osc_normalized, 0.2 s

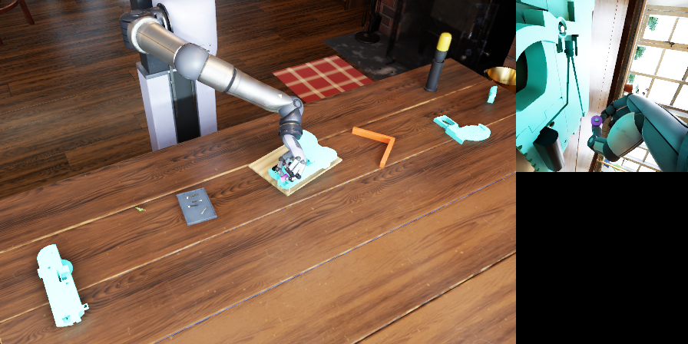R 602 9 50, 20 -73 -66, 98 18 10, 2, tips 15 27 91, 16 46 92, 6 37 56, -9 35 50. Base. Camera 1343 -511 884, -64 38 -67, 51 86 1

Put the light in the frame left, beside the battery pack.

[-0.003, -0.004, -0.018, 0.001, 0.002, 0.021, 1.00, 0.000, 0.000, 0.000, 0.000, 0.000, 0.000, 0.000, 0.000, 0.000, 0.000, 0.000, 0.000, 0.000, 0.000, 0.000]
